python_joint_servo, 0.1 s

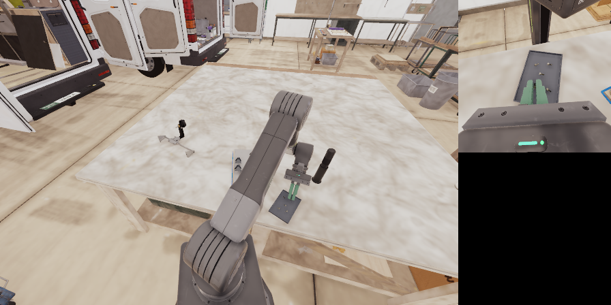R joints 41 68 69 -8 89 -8, 323 -360 31, -63 37 -68, 51 86 0, 6. Torso joints 449. Base. Camera -86 -14 735, 73 -10 -68, -13 -99 0
arm.servo_j([0.724, 1.183, 1.212, -0.134, 1.556, -0.134])
arm.gripper.move(0.006)
torso.move(0.449)
base.move(0.000, 0.000, 0.000)

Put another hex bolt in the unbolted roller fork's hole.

arm.servo_j([0.688, 1.117, 1.274, -0.167, 1.461, -0.184])
arm.gripper.move(0.003)
